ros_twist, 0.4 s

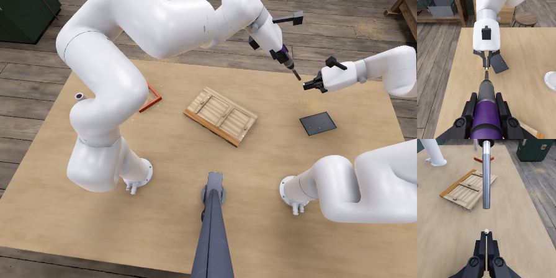R 472 -352 174, 0 82 -57, 100 0 0, 2. L 472 -184 316, 0 -73 -69, -100 0 0, 29. Camera -100 7 785, 41 5 -91, 12 -99 0

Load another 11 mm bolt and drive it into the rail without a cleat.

right_twist: {linear: {x: 0.000, y: 0.007, z: 0.006}, angular: {x: 0.00, y: 0.00, z: -0.01}}
right_gripper: {position: 0.000}
left_twist: {linear: {x: 0.000, y: 0.000, z: 0.000}, angular: {x: 0.00, y: 0.00, z: 0.00}}
left_gripper: {position: 0.000}
